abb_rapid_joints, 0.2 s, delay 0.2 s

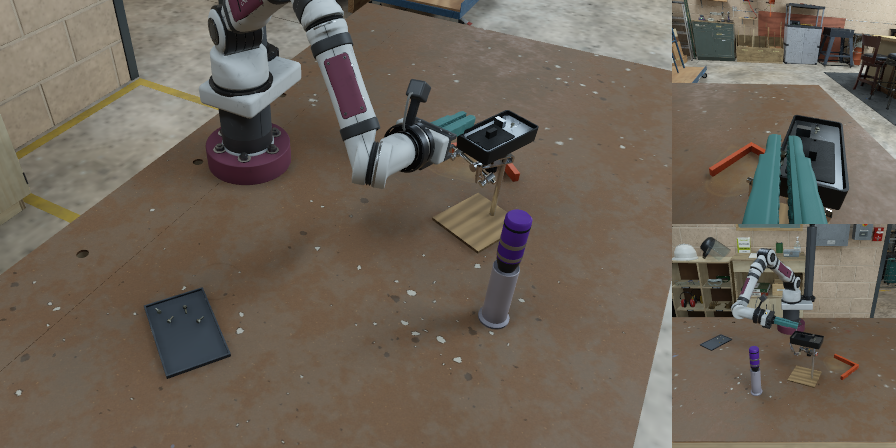R joints 31 49 89 28 117 1, 435 -1 232, 18 96 -19, 98 -19 -2, 5. Camera 682 -855 767, -37 66 -66, 87 49 1
MoveAbsJ [31.0,48.6,89.3,28.4,116.6,1.2], vmax, fine, tool0;
g_MoveTo 5.3;

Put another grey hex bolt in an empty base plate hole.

MoveAbsJ [31.0,49.1,89.3,28.5,116.5,1.2], vmax, fine, tool0;
g_MoveTo 4.0;
